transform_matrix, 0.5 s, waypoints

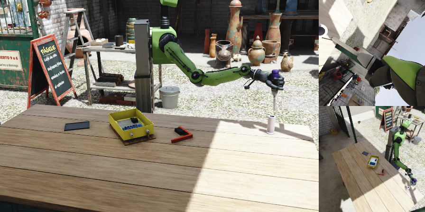R 644 -694 1049, 25 -96 -8, 96 26 -8, 0, tips 35 63 103, 20 37 74, 5 36 73, -9 32 69. Base. Camera 44 -2305 1590, -2 93 -37, 100 1 -3
matrix: -0.096 0.963 0.250 0.644 0.062 0.257 -0.964 -0.694 -0.993 -0.077 -0.084 1.049; gripper: 0.000; thumb: 0.035 0.063 0.103; index: 0.020 0.037 0.074; middle: 0.005 0.036 0.073; ring: -0.009 0.032 0.069
base: 0.000 0.000 0.000

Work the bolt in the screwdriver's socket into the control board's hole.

matrix: -0.094 0.963 0.251 0.636 0.067 0.258 -0.964 -0.672 -0.993 -0.074 -0.089 1.055; thumb: 0.033 0.076 0.095; index: 0.021 0.044 0.053; middle: 0.006 0.043 0.052; ring: -0.009 0.042 0.047
